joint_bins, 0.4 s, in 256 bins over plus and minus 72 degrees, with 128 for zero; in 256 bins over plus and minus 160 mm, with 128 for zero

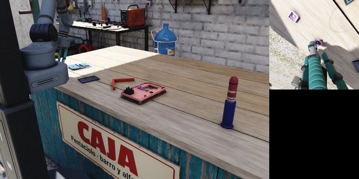R joints -50 9 37 112 4 56 -74, 328 357 819, -34 2 -94, 94 -8 -34, 42. Torso joints 691. Base. Camera -368 -955 1242, 68 63 -38, 67 -74 -2

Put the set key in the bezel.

128 128 131 127 129 127 128 85 128 128 128 128
